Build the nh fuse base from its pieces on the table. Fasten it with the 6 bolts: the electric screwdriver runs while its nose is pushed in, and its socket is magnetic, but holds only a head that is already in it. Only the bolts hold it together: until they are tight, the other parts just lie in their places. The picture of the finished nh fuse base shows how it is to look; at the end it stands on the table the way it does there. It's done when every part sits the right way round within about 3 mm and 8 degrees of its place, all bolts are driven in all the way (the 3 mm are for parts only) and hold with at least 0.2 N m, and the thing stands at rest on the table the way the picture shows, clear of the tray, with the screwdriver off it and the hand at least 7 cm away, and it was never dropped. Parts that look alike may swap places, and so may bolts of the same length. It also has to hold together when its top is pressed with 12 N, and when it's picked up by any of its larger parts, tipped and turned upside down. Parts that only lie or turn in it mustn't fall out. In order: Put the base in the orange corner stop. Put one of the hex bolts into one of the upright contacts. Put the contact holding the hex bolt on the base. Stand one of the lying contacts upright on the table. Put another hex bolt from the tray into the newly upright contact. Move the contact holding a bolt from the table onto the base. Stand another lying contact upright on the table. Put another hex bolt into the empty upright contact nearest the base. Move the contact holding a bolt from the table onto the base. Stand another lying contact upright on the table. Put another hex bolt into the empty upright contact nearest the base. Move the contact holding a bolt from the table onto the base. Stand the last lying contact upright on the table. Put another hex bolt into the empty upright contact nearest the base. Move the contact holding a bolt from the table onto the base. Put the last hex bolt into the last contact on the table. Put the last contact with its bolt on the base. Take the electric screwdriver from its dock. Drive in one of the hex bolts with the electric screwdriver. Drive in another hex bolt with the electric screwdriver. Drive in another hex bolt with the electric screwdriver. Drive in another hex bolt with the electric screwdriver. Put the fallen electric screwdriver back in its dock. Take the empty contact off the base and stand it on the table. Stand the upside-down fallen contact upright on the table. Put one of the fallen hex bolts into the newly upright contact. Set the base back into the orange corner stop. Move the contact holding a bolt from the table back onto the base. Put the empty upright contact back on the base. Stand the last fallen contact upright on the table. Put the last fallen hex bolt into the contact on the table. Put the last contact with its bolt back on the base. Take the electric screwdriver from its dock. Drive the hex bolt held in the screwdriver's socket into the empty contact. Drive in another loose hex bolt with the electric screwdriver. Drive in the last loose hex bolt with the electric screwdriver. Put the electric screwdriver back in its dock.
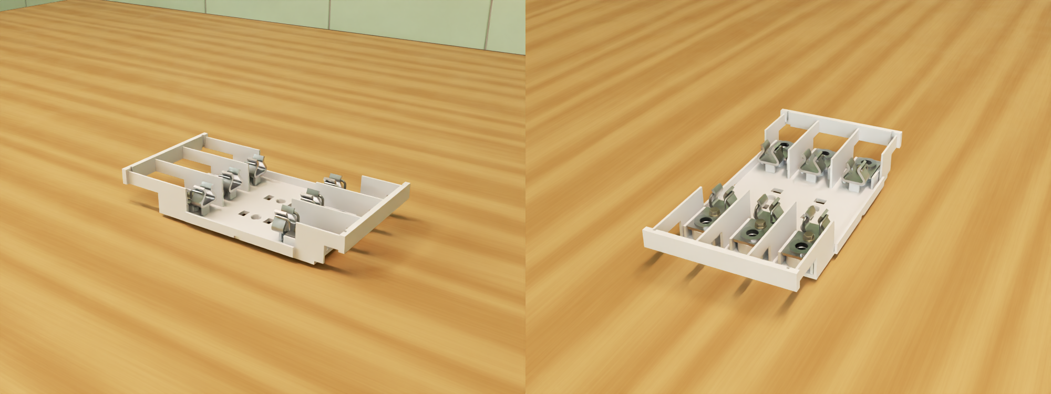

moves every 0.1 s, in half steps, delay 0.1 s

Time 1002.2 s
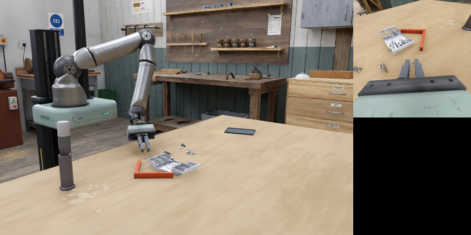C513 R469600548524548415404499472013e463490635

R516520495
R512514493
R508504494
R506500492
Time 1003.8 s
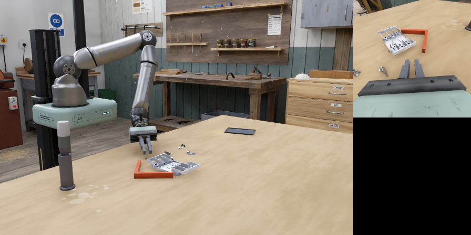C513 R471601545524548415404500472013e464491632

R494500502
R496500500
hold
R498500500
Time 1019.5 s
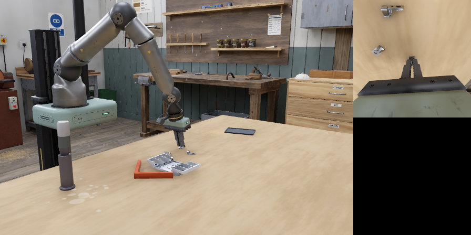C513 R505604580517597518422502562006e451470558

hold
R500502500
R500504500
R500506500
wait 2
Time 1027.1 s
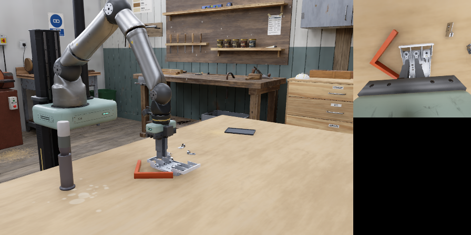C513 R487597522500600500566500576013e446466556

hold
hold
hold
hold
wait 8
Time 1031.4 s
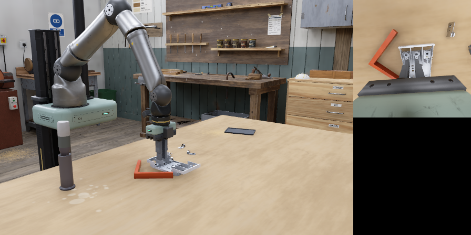C513 R487600522500600500566500576013e447467555

hold
hold
hold
hold
hold
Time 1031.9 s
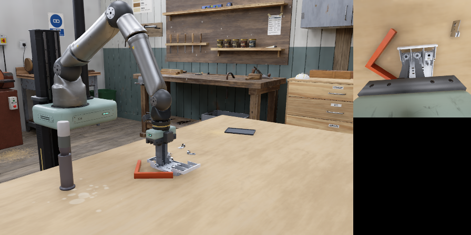C513 R487603522501600500566500576013e448469554

hold
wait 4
R500500500500500500487
hold
hold
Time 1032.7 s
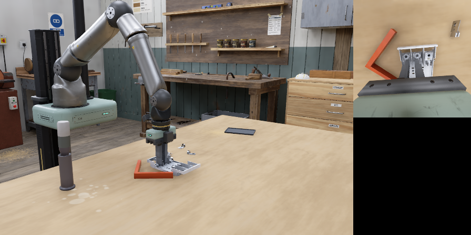C513 R487603522501600500566500576001e448469554

hold
hold
hold
hold
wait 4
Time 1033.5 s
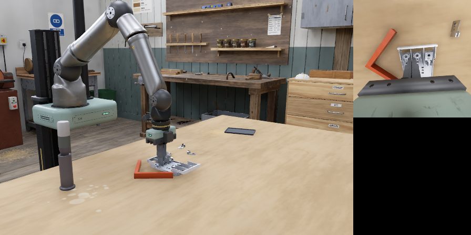C513 R487603522501600500566500575001e448469554

hold
hold
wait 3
R500498500
R500488500
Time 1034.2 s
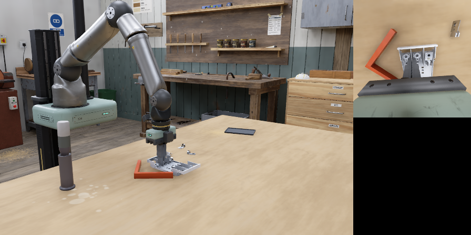C513 R487603522501600500566500575001e448469554

R500476500e498478498
R500472500
R502482498e502482496
R500494500
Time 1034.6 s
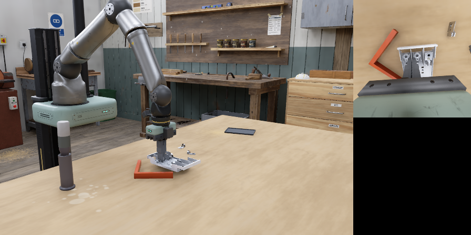C513 R487598522500600500566500576001e447465554

hold
hold
hold
hold
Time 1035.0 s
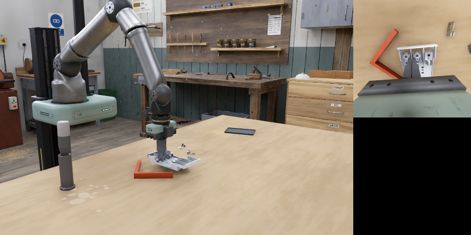C513 R487598522500600500566500576001e448464554

hold
hold
hold
hold
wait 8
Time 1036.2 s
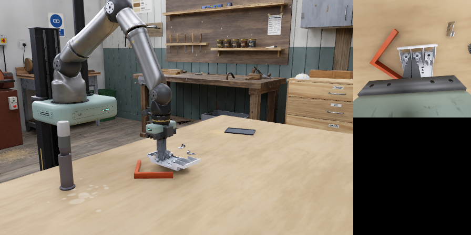C513 R487598522500600500566500576001e448464554

hold
hold
hold
hold
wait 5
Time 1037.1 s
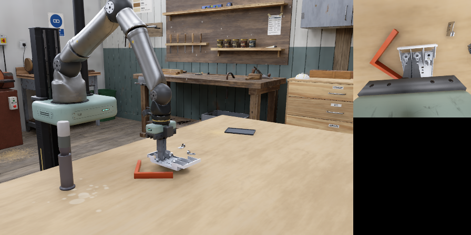C513 R487598522500600500566500576001e448464554

hold
hold
hold
hold
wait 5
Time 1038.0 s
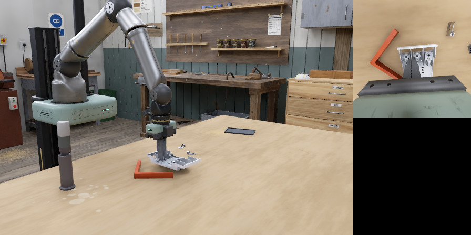C513 R487598522500600500566500576001e448464554

hold
hold
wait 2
R500494500
R500478504500502500500
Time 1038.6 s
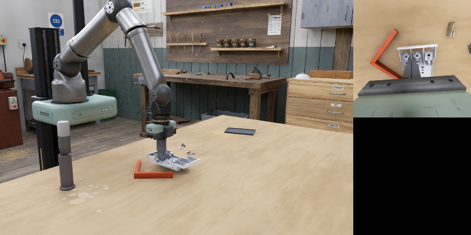C513 R487598522500600500566500576001e448464554

R498468508500508500500
R494476510500518500500
R490492510500526500500
R487498513500528500500
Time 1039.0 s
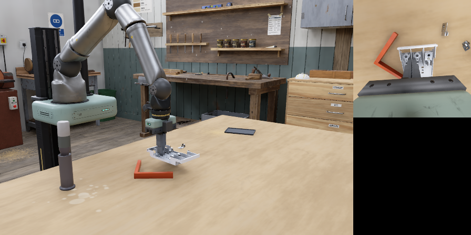C513 R486593523500600500573500569001e446460558

R487500517500528500500
R487500519500528500500
R487498517500528500500
R489498517500528498500
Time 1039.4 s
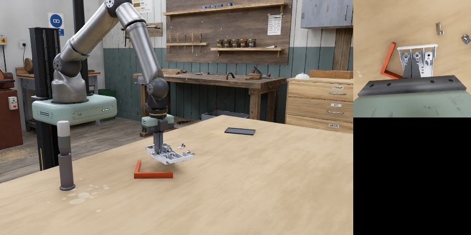C513 R483593527500600500586500551001e447458561

R489500515500528500500
R489500515500528500500
R493500516500528500500
R491500514500528500500
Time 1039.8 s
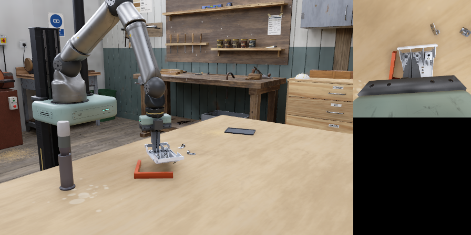C513 R481593530500600500594500533001e447457564

R491500512498528500500
R490502510498528500500
R490508510500526500500
R492524508500518500500
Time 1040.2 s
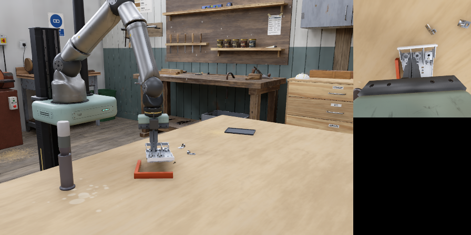C513 R479593533500600499599500512001e448457567

R494536506500508500500
R498532504
R500520502
R500512502
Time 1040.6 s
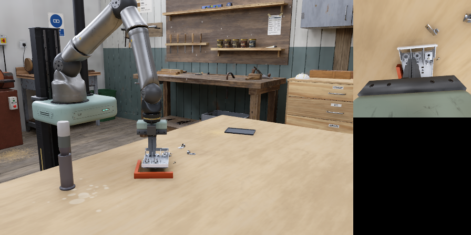C513 R478600534499600499600501503001e451461565

R500506500
R500504500
R500504502
hold
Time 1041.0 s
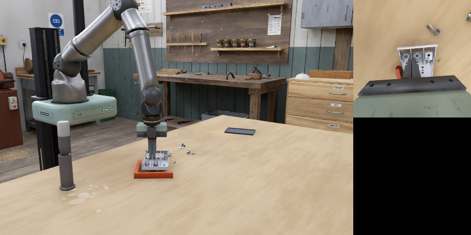C513 R478601534499600499600501503001e451462565

hold
hold
hold
hold
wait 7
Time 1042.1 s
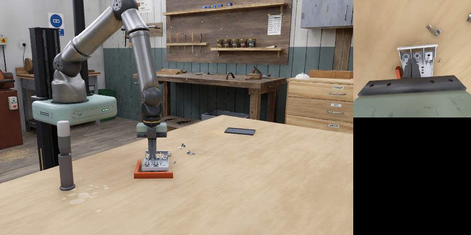C513 R478602534499600499600501503001e452462565

hold
hold
hold
hold
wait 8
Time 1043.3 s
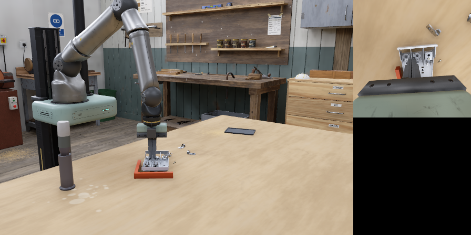C513 R478602534499600499600501503001e452462565

hold
hold
hold
hold
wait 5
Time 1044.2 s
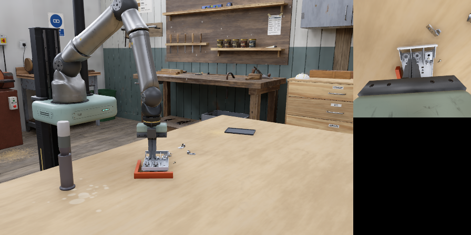C513 R478602534499600499600501503001e452462565

hold
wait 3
R496502496
R492502490500502498500
R489502488
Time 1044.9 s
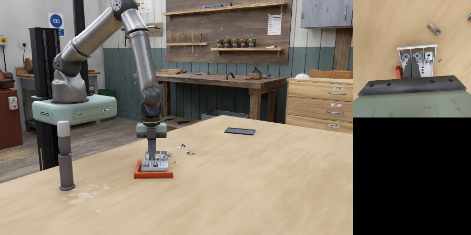C513 R477602534500600499600500503001e451462564

R492500490
R494500494
R494500496
R494500496
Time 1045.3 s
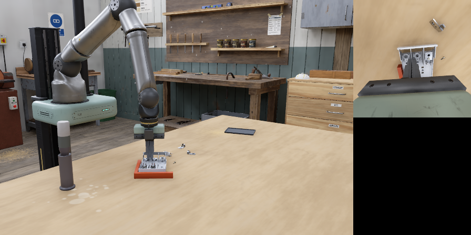C513 R475602532500600499600500503001e450462562

R496502498
R498502498
hold
hold
hold
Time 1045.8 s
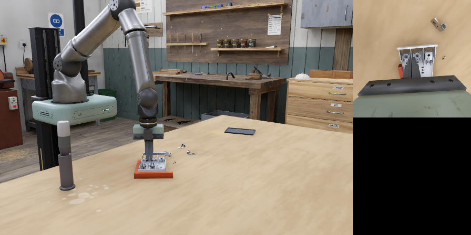C513 R475603532501600499600500503001e450462561

hold
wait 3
R498502498500500500514
R498502498500500500512
R498502498
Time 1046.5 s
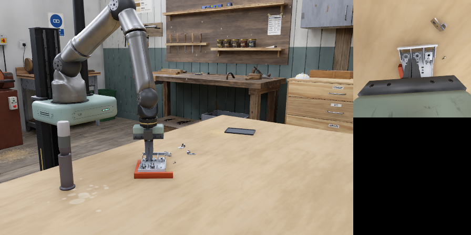C513 R475603532501600499600499503005e450462561

hold
hold
R500500500
hold
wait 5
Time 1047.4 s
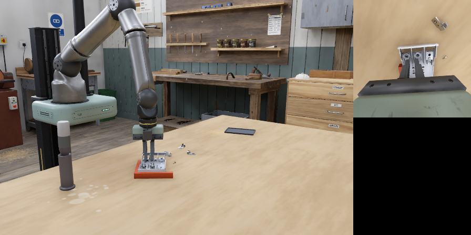C513 R475603532501600499600499503013e450462561

hold
hold
hold
hold
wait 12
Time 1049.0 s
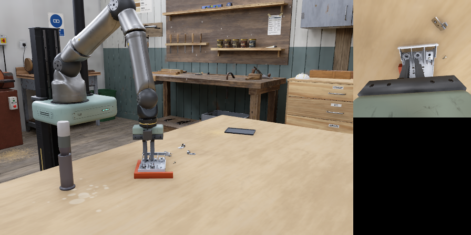C513 R475603532501600499600499503013e450462561

hold
hold
hold
hold
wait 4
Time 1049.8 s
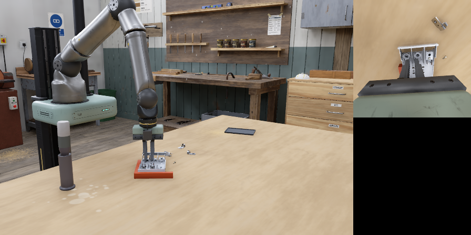C513 R475603532501600499600499503013e450462561

hold
hold
hold
hold
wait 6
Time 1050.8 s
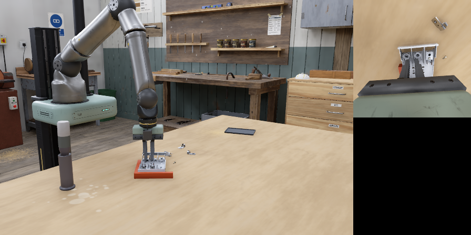C513 R475603532501600499600499503013e450462561

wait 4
R500496500
R500478500
R502460504500498500529
R513456523502488500500
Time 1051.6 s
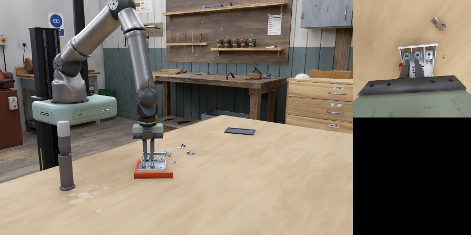C513 R475599532501600499600499503013e448459563

R528464547502478502500
R539484564502470502500
R545506572502464500500
R547516572502462500500
